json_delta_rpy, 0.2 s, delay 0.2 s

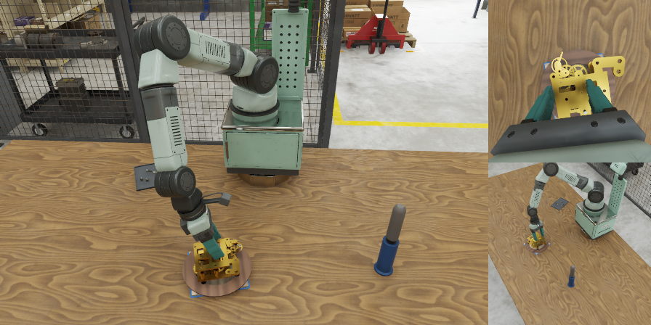R 434 -102 70, -2 36 -93, 96 27 9, 62. Camera 1105 63 806, -82 -10 -57, -10 99 -3

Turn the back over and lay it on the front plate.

{"arm": {"position": {"x": 0.4, "y": 0.5, "z": -1.3}, "rotation": {"roll": -0.1, "pitch": 0.1, "yaw": -0.2}, "grip": 0.55}}
